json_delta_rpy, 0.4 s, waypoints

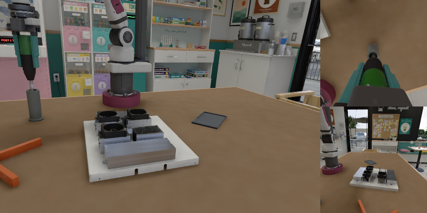R 120 -342 193, 0 0 -100, -44 -90 0, 37. Camera 949 -277 298, -85 43 -30, 43 90 5

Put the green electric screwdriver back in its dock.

{"arm": {"position": {"x": -0.2, "y": 0.5, "z": -30.2}, "rotation": {"roll": -0.1, "pitch": -0.1, "yaw": 0.0}, "grip": 0.34}}
